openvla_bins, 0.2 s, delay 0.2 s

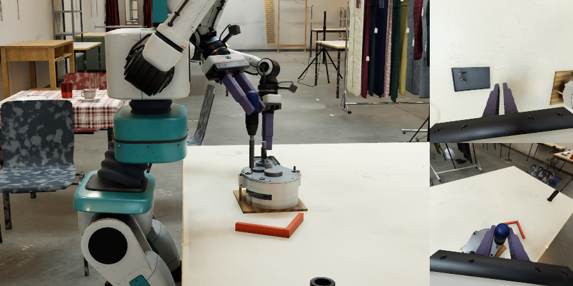R 102 -91 1608, 52 79 -32, -68 16 -72, 34. L 172 11 2059, -2 100 -3, 25 -3 -97, 11. Base. Camera 519, -1 -98 -21

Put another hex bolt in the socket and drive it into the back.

128 128 128 128 128 128 48 121 127 147 142 106 125 21 128 128 128
